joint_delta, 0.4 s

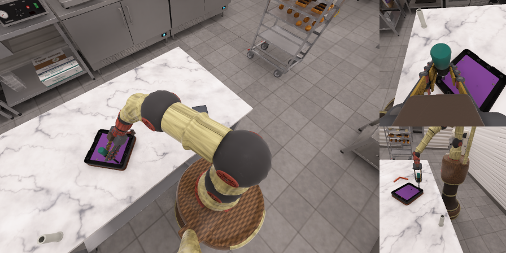R joints -14 3 86 54 65 49 -127, 536 319 188, -1 70 -71, 100 1 -1, 33. Torso joints 330. Base. Camera 28 152 1043, 38 -30 -88, -62 -78 0

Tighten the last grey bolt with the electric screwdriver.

R500476500516497501506487 B500500500
